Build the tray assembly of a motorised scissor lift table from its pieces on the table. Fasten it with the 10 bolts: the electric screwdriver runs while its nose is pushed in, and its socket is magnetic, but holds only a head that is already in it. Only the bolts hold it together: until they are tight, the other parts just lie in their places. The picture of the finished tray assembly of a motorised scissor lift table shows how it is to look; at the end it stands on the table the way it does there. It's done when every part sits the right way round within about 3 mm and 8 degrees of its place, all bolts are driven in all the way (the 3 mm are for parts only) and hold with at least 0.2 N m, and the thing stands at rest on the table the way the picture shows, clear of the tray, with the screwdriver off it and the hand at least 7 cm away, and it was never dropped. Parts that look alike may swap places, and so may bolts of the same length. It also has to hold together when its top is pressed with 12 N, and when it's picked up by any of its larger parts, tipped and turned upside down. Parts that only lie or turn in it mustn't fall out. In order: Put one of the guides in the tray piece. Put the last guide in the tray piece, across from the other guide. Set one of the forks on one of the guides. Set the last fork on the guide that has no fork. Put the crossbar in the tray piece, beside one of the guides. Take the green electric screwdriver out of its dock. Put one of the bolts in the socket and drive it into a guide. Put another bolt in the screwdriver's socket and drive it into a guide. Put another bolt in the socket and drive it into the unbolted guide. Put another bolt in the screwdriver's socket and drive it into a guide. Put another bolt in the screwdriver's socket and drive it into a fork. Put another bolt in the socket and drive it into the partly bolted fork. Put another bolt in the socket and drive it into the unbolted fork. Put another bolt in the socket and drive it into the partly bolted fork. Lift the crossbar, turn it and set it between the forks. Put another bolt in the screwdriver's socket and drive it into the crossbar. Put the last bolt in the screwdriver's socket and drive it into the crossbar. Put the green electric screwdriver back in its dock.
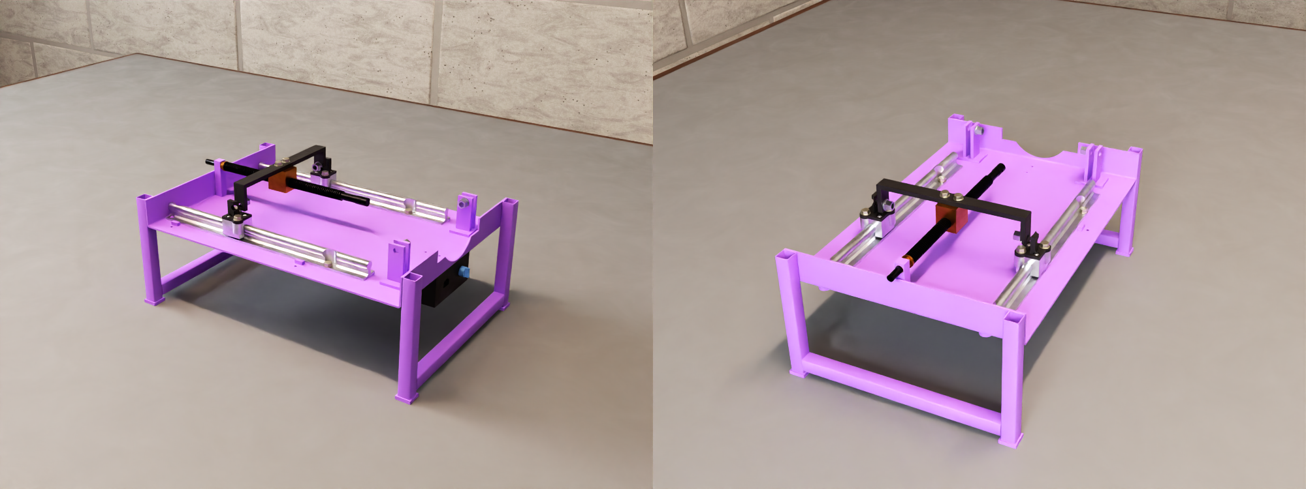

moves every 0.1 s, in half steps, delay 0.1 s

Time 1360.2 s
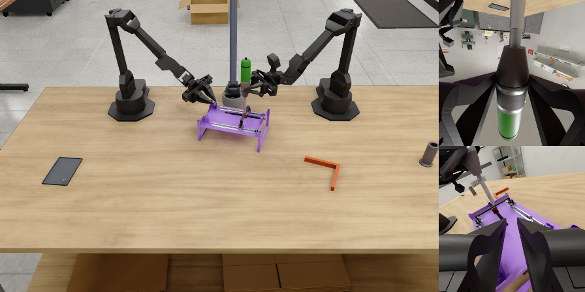C539 R491702567568529433427528438015 L521680553414496450550497414036

hold
hold
hold
hold
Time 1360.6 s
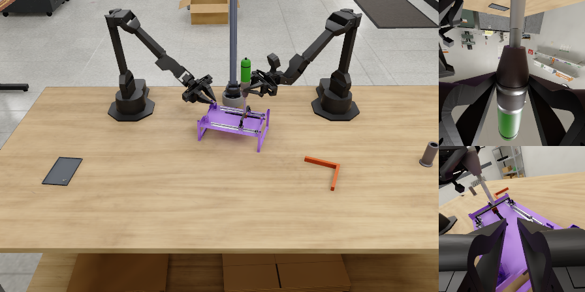C539 R491702567568529433427528438015 L521680553414496450550497414036

hold
hold
hold
hold
